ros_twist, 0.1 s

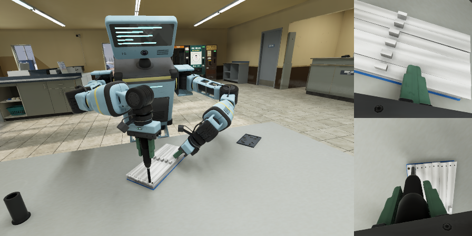R 608 -64 155, -1 0 -100, -58 -81 1, 34. L 471 78 41, -46 -55 -70, -77 64 -1, 0. Base. Camera 1173 -84 474, -92 23 -32, 25 97 -4

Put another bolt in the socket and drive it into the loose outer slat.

right_twist: {linear: {x: 0.001, y: -0.001, z: 0.020}, angular: {x: 0.00, y: 0.00, z: 0.00}}
right_gripper: {position: 0.000}
left_twist: {linear: {x: 0.000, y: 0.000, z: 0.000}, angular: {x: 0.00, y: 0.00, z: 0.00}}
left_gripper: {position: 0.000}
cmd_vel: {linear: {x: 0.000, y: 0.000}, angular: {z: 0.00}}
